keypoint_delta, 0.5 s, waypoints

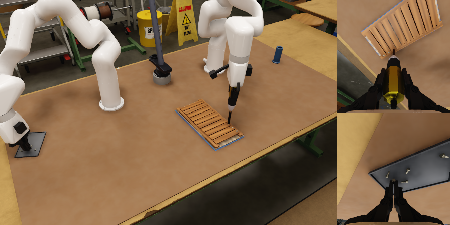R -607 864 839, 21 97 -8, 35 0 94, 2. L 266 693 984, 1 100 1, -2 -1 100, 33. Camera 900, 0 64 77, 100 1 0

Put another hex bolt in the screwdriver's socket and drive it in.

R500504498495500487505500513 L500505501500500466499500533
